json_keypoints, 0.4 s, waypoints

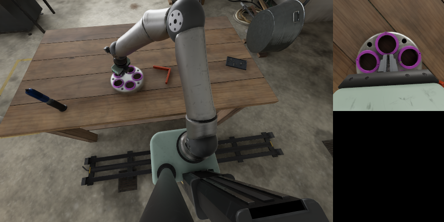R 548 362 60, 26 26 -93, 79 -61 5, 6. Base. Camera -9 142 632, 40 -5 -91, -13 -99 0
{"arm": {"points": [516.3, 330.5, 171.1, 537.4, 370.1, 59.0, 558.0, 354.2, 60.3]}, "base": [0.0, 0.0, 0.000]}

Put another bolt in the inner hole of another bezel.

{"arm": {"points": [516.3, 330.6, 167.0, 539.8, 368.4, 55.1, 555.6, 356.1, 56.1]}}
